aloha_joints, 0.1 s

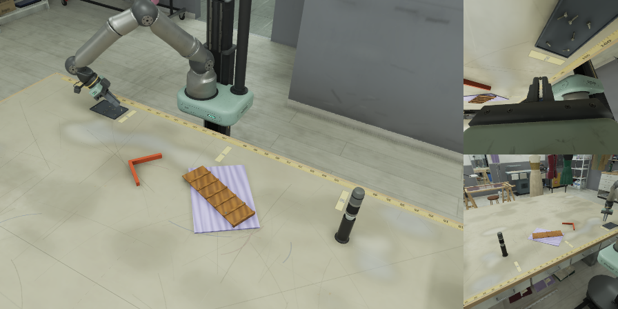R joints 19 39 -27 98 25 87 3, 391 -218 85, -32 54 -78, -86 -51 0, 6. Torso joints 405. Base. Camera 1449 851 1030, -69 -33 -65, -47 88 5
[0.337, 0.680, -0.470, 1.704, 0.433, 1.527, 0.045, 0.05, 0.405, 0.000, 0.000, 0.000]

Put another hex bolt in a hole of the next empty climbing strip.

[0.223, 0.618, -0.444, 1.765, 0.386, 1.432, 0.055, 0.00, 0.405, 0.000, 0.000, 0.000]
